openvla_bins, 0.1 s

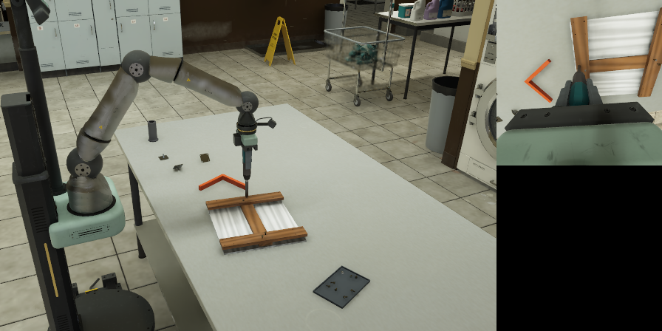R -5 -8 1677, 0 89 46, 25 45 -86, 27. Base. Camera 919, 0 -89 -45

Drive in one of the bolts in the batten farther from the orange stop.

128 128 128 128 128 128 2 128 128 128
